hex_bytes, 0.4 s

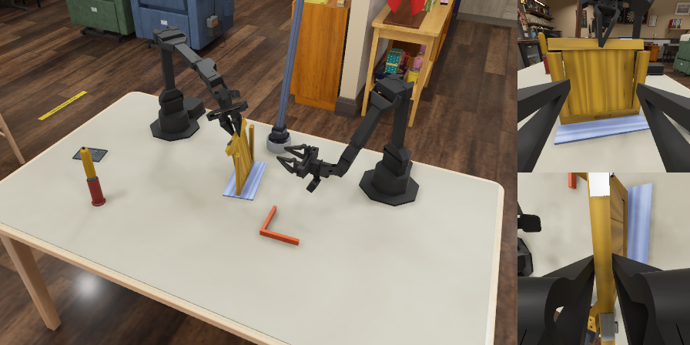R -74 889 1352, 37 89 -27, -88 42 20, 13. L 90 923 1279, -91 -1 43, 42 5 90, 64. Camera 1843, 0 62 79, 100 0 0

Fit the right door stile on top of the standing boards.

8037F48127F57F9808DFB800800800800800800075
